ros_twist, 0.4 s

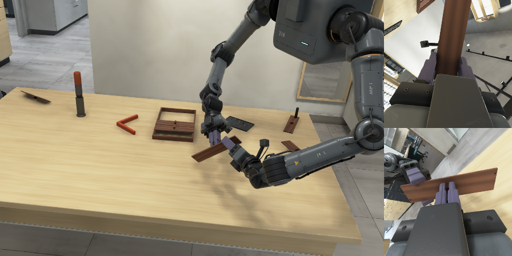R 417 58 180, 36 87 -35, 62 -50 -61, 7. L 387 105 208, 0 -100 0, 71 0 71, 47. Base. Camera 1030 1065 893, -40 -78 -48, -90 42 6

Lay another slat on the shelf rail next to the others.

right_twist: {linear: {x: 0.000, y: 0.000, z: 0.000}, angular: {x: 0.00, y: 0.00, z: 0.00}}
right_gripper: {position: 0.000}
left_twist: {linear: {x: 0.000, y: 0.000, z: 0.001}, angular: {x: -0.01, y: 0.01, z: 0.00}}
left_gripper: {position: 0.068}
cmd_vel: {linear: {x: 0.000, y: 0.000}, angular: {z: 0.000}}
